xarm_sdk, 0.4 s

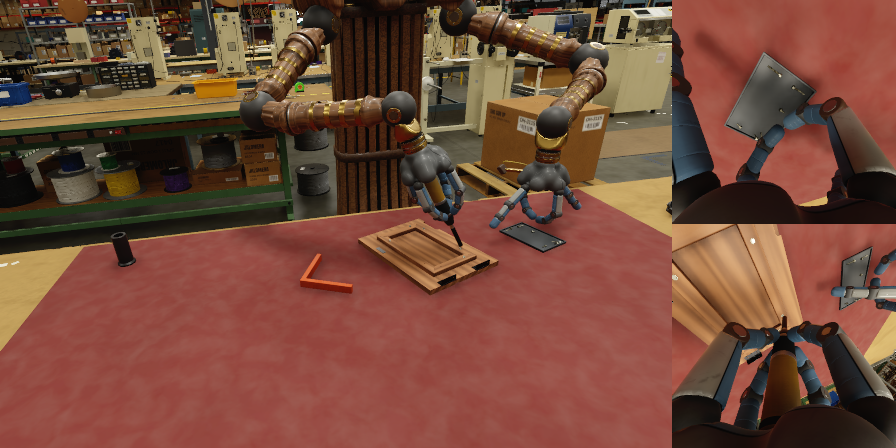R 703 -42 142, 11 41 -91, 70 62 36, 25, tips 0 -23 178, 22 -2 177, 3 22 178, -21 4 178. L 641 269 42, 0 0 -100, -99 -15 0, 5, tips 0 13 163, 146 0 157, 0 -12 163, -146 0 157. Base. Camera 1595 -454 589, -89 13 -44, 17 98 -5
right.set_servo_cartesian([703.5, -42.5, 142.0, 158.3, -12.6, 136.7])
right.set_gripper_position(109)
right.move_thumb(0.0, -22.6, 178.4)
right.move_index(22.2, -2.4, 177.5)
right.move_middle(2.5, 22.1, 177.8)
right.move_ring(-21.2, 4.4, 178.3)
left.set_servo_cartesian([640.7, 268.9, 41.8, 179.7, 0.0, -81.3])
left.set_gripper_position(24)
left.move_thumb(0.0, 12.6, 163.1)
left.move_index(145.6, -0.2, 157.4)
left.move_middle(0.4, -12.4, 163.0)
left.move_ring(-146.2, 0.0, 157.4)
base.move(0.0, 0.0, 0.0)

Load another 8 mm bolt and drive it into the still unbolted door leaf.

right.set_servo_cartesian([704.3, -36.1, 151.7, 158.5, -12.5, 136.7])
right.set_gripper_position(44)
right.move_thumb(0.0, 4.4, 161.8)
right.move_index(-13.7, 0.4, 152.5)
right.move_middle(-0.7, -14.8, 152.3)
right.move_ring(17.2, 0.0, 151.7)
left.set_servo_cartesian([640.7, 269.5, 41.3, 179.7, -0.1, -81.3])
left.move_thumb(0.0, 12.4, 163.0)
left.move_index(145.1, -0.3, 157.9)
left.move_middle(0.4, -12.0, 162.7)
left.move_ring(-145.6, 0.0, 157.9)
base.move(0.1, 0.0, 0.0)
